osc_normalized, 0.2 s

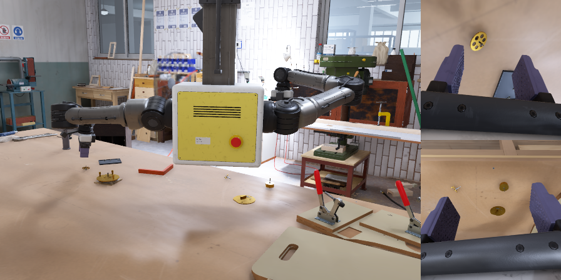R 468 -261 308, -8 3 -100, -34 -94 0, 93. L 412 692 92, 8 18 -98, 88 46 15, 64. Base. Camera -1278 -87 557, 97 9 -22, 9 -100 1

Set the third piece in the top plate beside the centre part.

[0.000, 0.000, 0.000, 0.000, 0.000, 0.000, -0.97, -0.010, 0.001, 0.002, -0.082, 0.000, 0.202, -0.37, 0.000, 0.000, 0.000]
